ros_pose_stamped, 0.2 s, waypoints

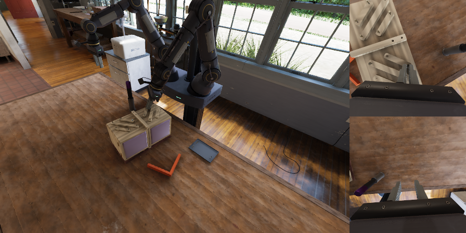R 452 -400 291, 0 0 -100, 0 -100 0, 36. L 443 49 182, 31 -21 -93, -55 -83 0, 6. Base. Camera 900 605 725, -59 -47 -65, -65 76 5
right_pose: {position: {x: 0.4524, y: -0.4002, z: 0.2910}, orientation: {x: -1.000, y: -0.001, z: 0.001, w: 0.002}}
right_gripper: {position: 0.0360}
left_pose: {position: {x: 0.4429, y: 0.0487, z: 0.1821}, orientation: {x: 0.941, y: -0.283, z: 0.179, w: 0.056}}
left_gripper: {position: 0.0062}
base: {forward: 0.0000, left: 0.0000, turn_left: 0.000}

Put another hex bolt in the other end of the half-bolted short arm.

right_pose: {position: {x: 0.4525, y: -0.4002, z: 0.2910}, orientation: {x: -1.000, y: -0.002, z: 0.001, w: 0.000}}
left_pose: {position: {x: 0.4429, y: 0.0489, z: 0.1814}, orientation: {x: 0.941, y: -0.286, z: 0.173, w: 0.057}}
left_gripper: {position: 0.0202}
base: {forward: 0.0000, left: -0.0007, turn_left: 0.000}
